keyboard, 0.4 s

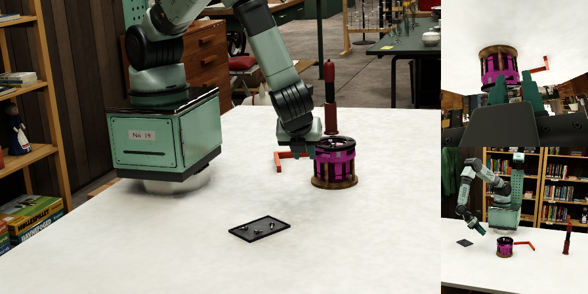R 157 472 1467, 17 72 67, -97 0 23, 24. Camera 603, -2 29 96, 100 8 0

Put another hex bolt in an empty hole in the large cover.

> a43 f36 s48 k20 q2 j4
